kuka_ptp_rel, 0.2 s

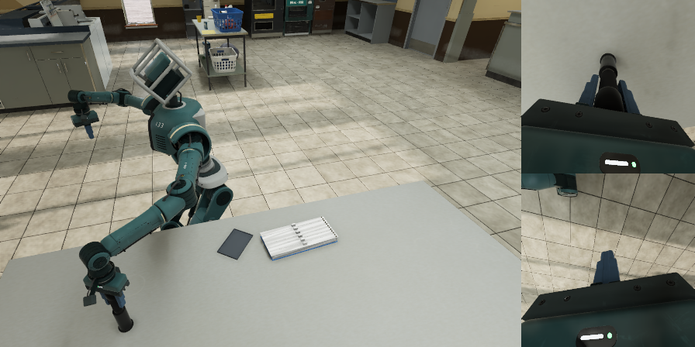R joints 80 70 -59 114 -84 111 -57, 388 -336 262, 0 0 -100, 98 19 0, 0. L joints 90 67 -97 52 -86 84 31, 470 606 136, 0 0 -100, 72 -69 0, 35. Torso joints 358. Base. Camera 376 1312 999, -43 -70 -57, -85 52 0

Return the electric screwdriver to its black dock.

R: PTP_REL {A1 0.02, A2 -0.08, A3 -0.02, A4 -0.05, A5 -0.02, A6 0.04, A7 0.03}
L: PTP_REL {A1 -0.32, A2 -0.47, A3 0.00, A4 -0.93, A5 0.36, A6 0.19, A7 -0.56}
L: GRIP(61.6)
